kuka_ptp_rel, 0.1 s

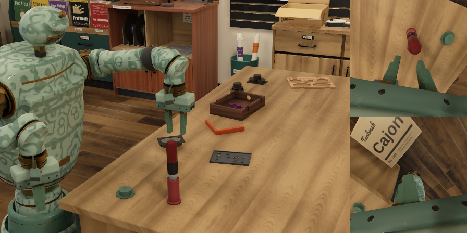R joints 74 76 -49 115 137 -131 -66, 438 -401 178, 0 0 -100, -50 -86 0, 0. L joints 113 5 -86 57 139 -124 10, 604 34 247, 0 1 -100, -100 -7 0, 34. Torso joints 229. Base. Camera 1281 -1179 855, -45 81 -38, 88 48 -3

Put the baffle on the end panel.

R: PTP_REL {A1 -0.07, A2 0.03, A3 0.03, A4 -0.05, A5 -0.05, A6 0.07, A7 -0.12}
L: PTP_REL {A1 -1.95, A2 2.22, A3 1.37, A4 1.16, A5 -1.93, A6 -0.43, A7 -6.02}
